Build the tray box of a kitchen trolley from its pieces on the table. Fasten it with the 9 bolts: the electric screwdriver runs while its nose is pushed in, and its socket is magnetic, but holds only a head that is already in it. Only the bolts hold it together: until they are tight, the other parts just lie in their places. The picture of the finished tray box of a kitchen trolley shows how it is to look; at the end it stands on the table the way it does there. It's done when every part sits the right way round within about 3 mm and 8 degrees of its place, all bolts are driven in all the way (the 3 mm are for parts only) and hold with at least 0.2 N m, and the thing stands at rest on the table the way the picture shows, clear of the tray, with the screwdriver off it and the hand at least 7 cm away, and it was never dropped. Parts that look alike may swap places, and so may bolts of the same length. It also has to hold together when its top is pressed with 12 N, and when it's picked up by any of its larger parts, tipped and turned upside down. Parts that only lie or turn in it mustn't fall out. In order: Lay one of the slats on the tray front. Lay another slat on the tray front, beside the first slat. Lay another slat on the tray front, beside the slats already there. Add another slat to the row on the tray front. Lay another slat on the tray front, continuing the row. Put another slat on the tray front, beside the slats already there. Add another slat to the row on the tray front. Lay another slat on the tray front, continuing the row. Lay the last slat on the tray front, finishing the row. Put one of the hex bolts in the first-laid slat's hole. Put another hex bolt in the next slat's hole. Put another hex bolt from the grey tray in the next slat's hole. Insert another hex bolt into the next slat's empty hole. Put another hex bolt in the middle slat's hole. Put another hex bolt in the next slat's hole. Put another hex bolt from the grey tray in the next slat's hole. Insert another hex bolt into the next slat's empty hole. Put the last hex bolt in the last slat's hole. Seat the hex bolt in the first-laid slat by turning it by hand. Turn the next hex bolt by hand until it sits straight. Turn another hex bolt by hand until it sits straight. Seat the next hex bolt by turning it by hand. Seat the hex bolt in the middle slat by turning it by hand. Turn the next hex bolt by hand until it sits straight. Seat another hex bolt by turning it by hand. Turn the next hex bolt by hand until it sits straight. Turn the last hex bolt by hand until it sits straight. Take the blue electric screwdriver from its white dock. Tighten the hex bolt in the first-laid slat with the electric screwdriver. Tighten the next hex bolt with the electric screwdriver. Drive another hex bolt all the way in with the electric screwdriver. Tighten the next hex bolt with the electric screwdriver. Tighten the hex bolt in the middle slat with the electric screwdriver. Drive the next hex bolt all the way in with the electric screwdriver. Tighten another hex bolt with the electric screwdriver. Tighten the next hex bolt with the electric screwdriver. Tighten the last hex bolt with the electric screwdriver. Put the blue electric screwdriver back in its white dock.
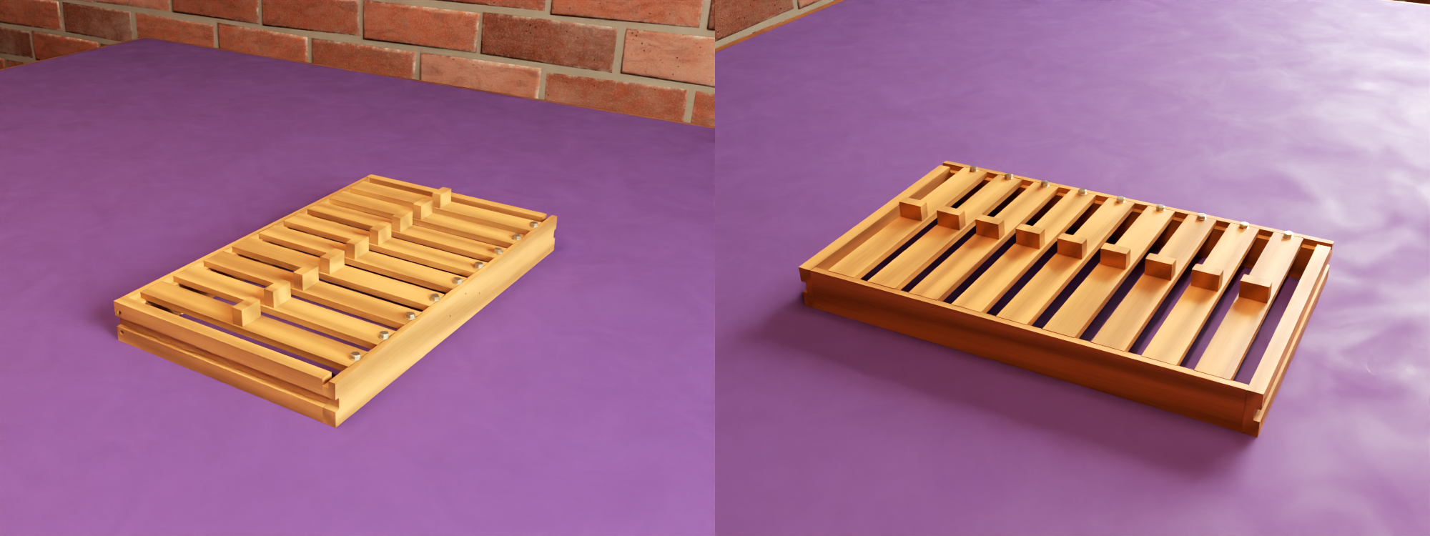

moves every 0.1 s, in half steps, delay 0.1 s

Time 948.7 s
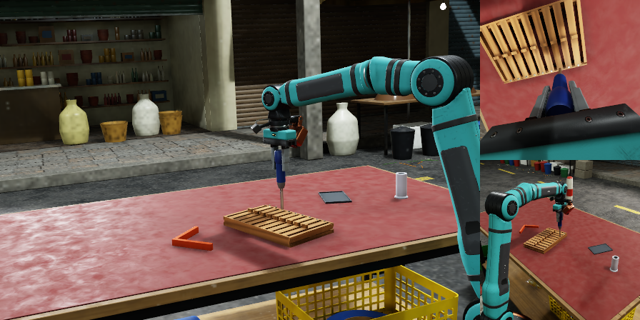C510 R528590682500600499438500579035

hold
R501506498
hold
hold
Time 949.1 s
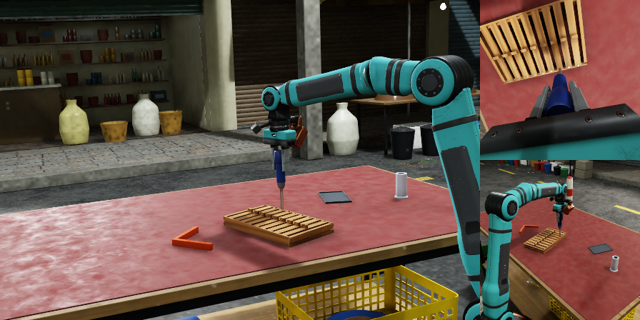C510 R528590682500600499438500579035

hold
hold
R500506500
hold
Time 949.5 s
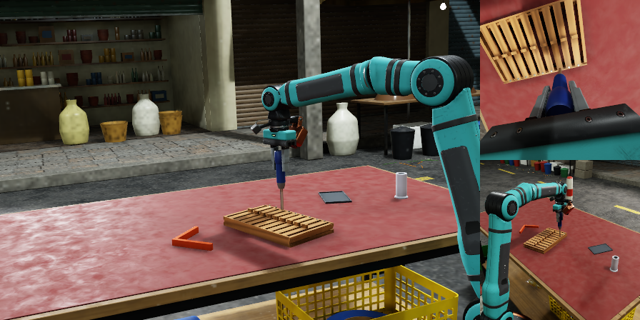C510 R528590682500600499438500579035

hold
R501506498
hold
hold
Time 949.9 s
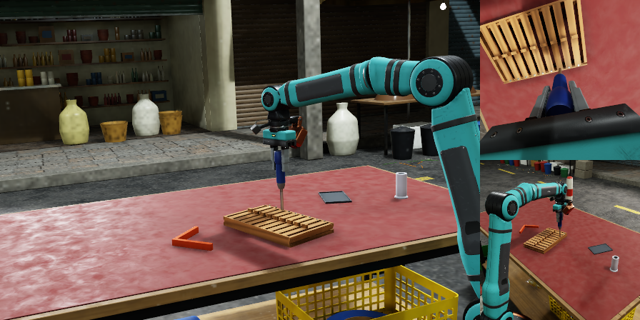C510 R528590682500600499438501579035

hold
hold
R501506498
hold
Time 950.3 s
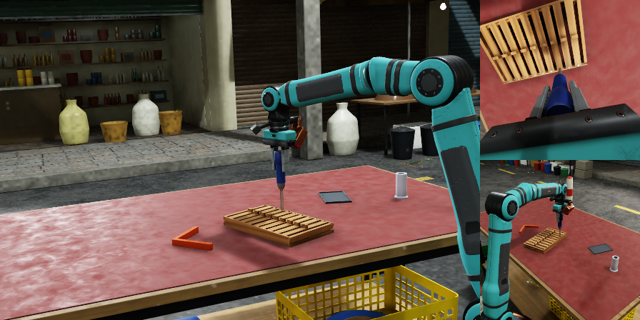C510 R528591682500600499438501579035

hold
hold
hold
hold
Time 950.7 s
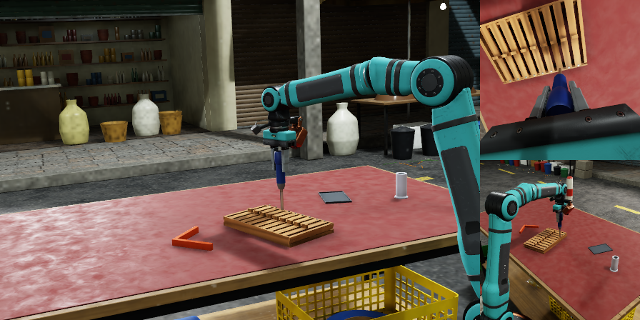C510 R528591682500600499438500578035

R503506500
hold
hold
hold
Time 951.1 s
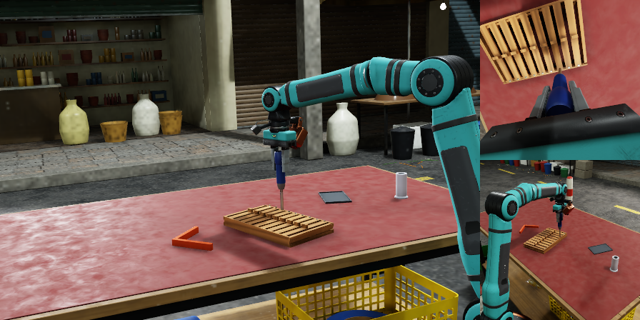C510 R528591682500600499438500579035

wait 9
R500504500
R499500502
R496494505497500498500
R494494511494500495500
R490500515489500491500
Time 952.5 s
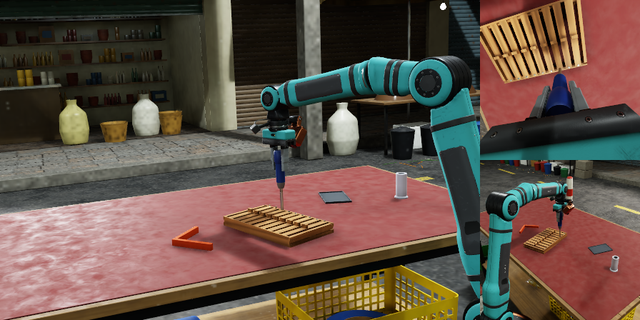C510 R528590683501600498438502579035

R488500519487500490500
R485502519487500490500
R486502517487500490500
R486502517487500490500
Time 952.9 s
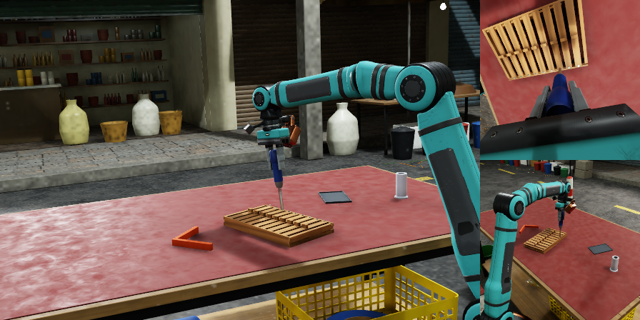C510 R526590686509599488439515578035

R485504519487500490500
R485504519487500490500
R485506519487502490500
R487506520486502492500
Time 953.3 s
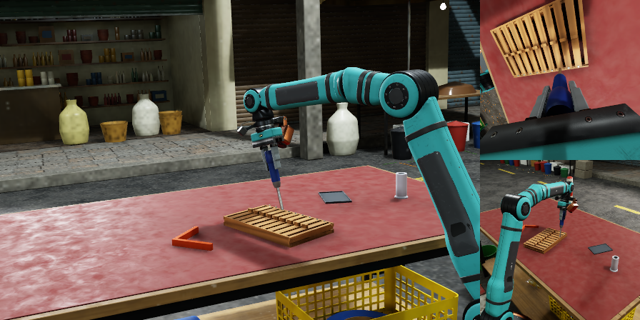C510 R523591689516596479440527576035

R487506520486500492500
R488506519488500493500
R486506517489500491500
R488508516489500491500
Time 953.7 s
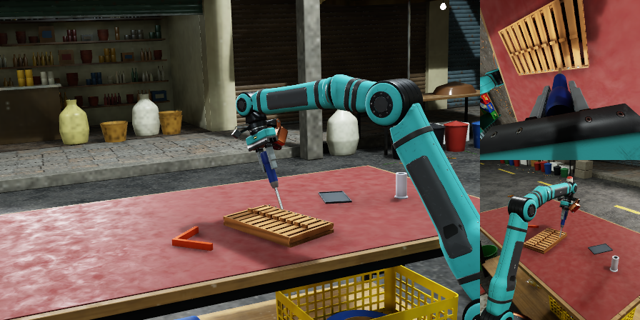C510 R520592692523592469443539573035

R489508514489500491500
R493506512492500494500
R497500508495500496500
R500492503
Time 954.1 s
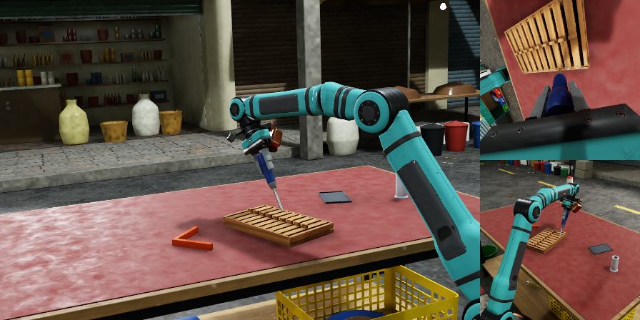C510 R518594695529588462446548569035

R502486497503500502500
R506480492506500505500
R511470486514500511500
R515464481525500520500
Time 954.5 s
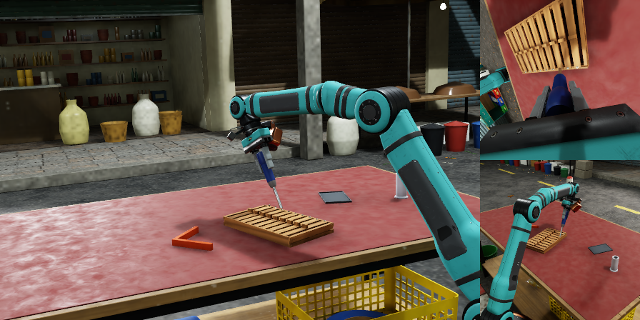C510 R518592695528589464445545570035

R519460479536500528500
R521464476544500535500
R521478476544500535500
R521490476539500531500
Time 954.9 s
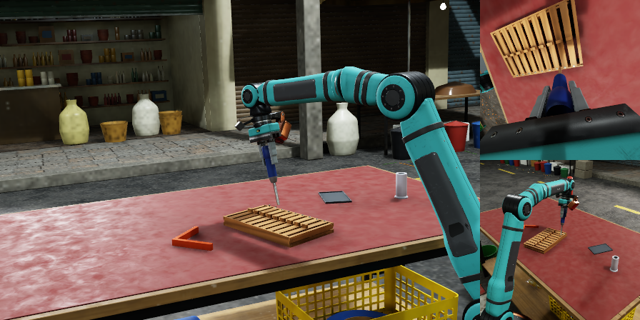C510 R521587691511598485439519577035

R516498482527500521500
hold
hold
hold
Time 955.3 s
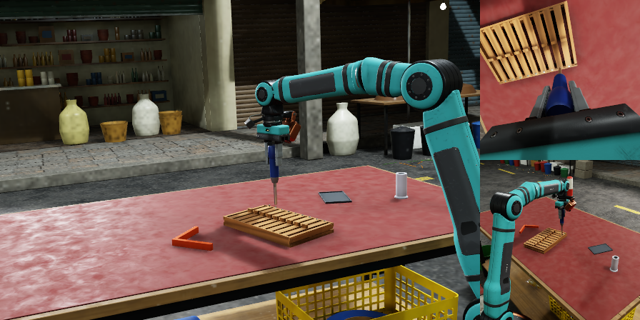C510 R524587688500600500438500579035

hold
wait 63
R503500500
R503506500
R503512500
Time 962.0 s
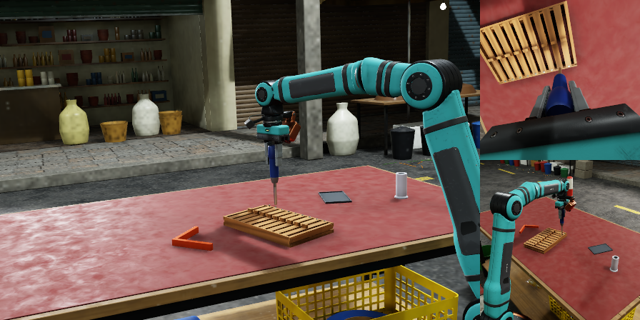C510 R524587688500600500438500579035

R501512498
R501512498
R501514498
hold
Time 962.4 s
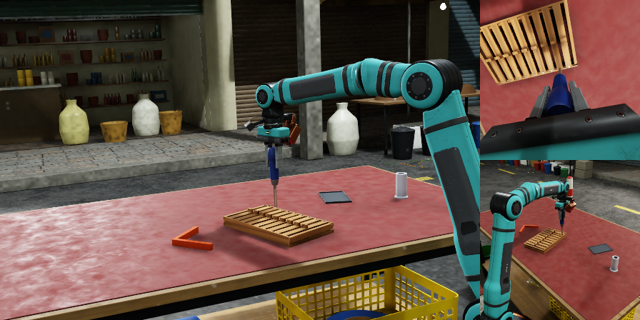C510 R524589688499600500438500579035

R503506500
hold
hold
hold
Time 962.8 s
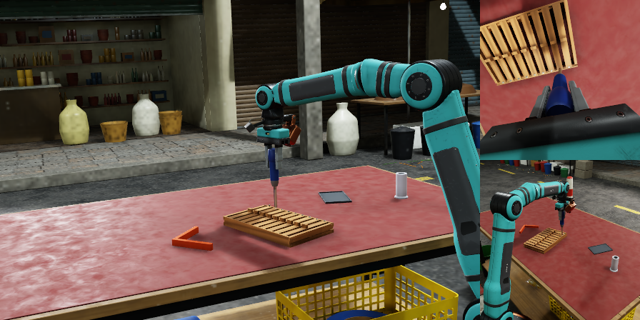C510 R524589688500600500438500579035

hold
R501506498
hold
hold
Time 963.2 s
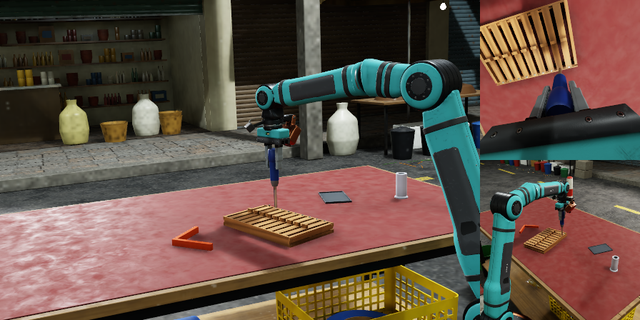C510 R524589688500600500438500579035

hold
hold
hold
R504506498
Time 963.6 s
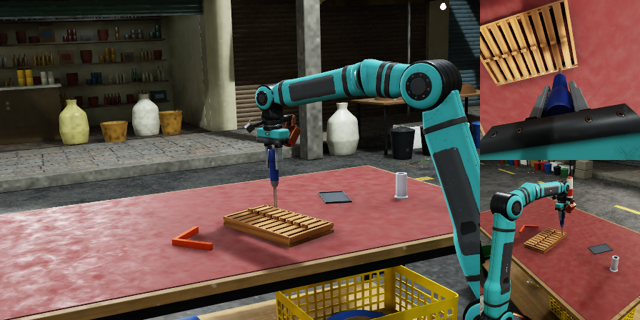C510 R524590688500600500438500579035

hold
hold
R501504498
hold
